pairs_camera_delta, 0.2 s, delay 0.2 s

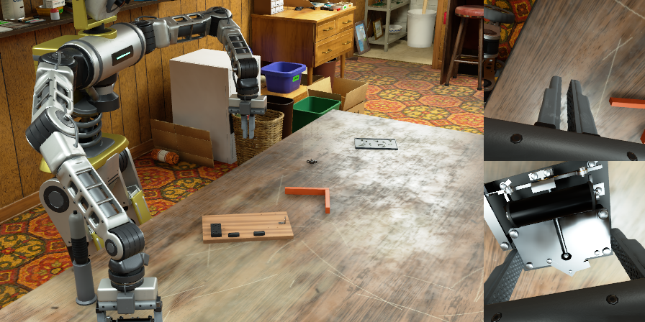R -222 353 1317, 1 95 30, 100 -2 3, 97. L 20 -84 2034, 2 92 38, 97 7 -22, 9. Base. Camera 853, -2 -92 -38

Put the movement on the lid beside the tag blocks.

R: position x=+0 y=-8 z=-3 rotation rx=+0.1 ry=+0.0 rz=-0.1 grip=-10 | L: position x=+0 y=+0 z=+0 grip=+1 | base forward=+0 left=+0 turn_left=+0.0
